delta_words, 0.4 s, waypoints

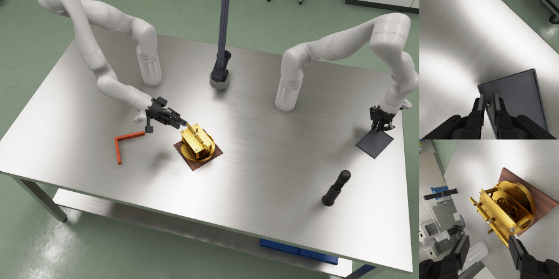R -135 1084 802, 79 59 -17, -50 78 38, 60. L 712 1199 864, 6 100 3, 42 0 -91, 13. Camera 1235, -1 83 56, 100 1 0

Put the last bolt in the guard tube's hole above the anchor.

R right 0 L down 3 ccw 1
